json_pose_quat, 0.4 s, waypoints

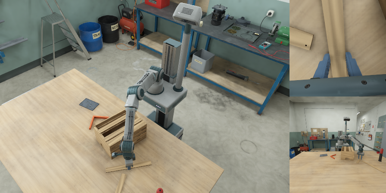R 681 288 16, 0 0 -100, -61 -79 0, 32. Base. Camera 1187 840 1351, -56 -47 -68, -66 75 2
{"arm": {"position": [0.681, 0.288, 0.016], "rotation": [0.000, -0.946, 0.325, -0.001], "gripper": 0.032}, "base": [0.000, 0.000, 0.000]}

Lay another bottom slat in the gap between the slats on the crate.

{"arm": {"position": [0.681, 0.289, 0.023], "gripper": 0.022}}
